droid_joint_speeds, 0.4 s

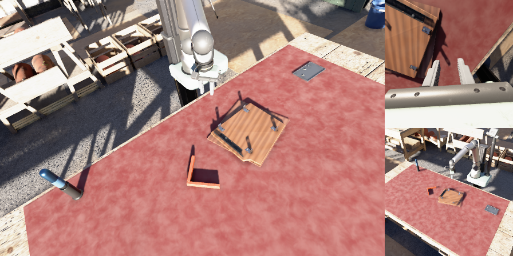R joints 25 8 1 112 -2 59 32, 423 -179 195, 0 -3 -100, -82 -57 1, 33. Torso joints 404. Base. Camera 1002 -557 808, -58 27 -77, 57 81 -15

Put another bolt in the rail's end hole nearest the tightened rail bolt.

[-0.36, -0.03, 0.16, 0.17, -0.05, -0.12, 0.89, 0.72, 0.000, 0.000, 0.000, 0.000]
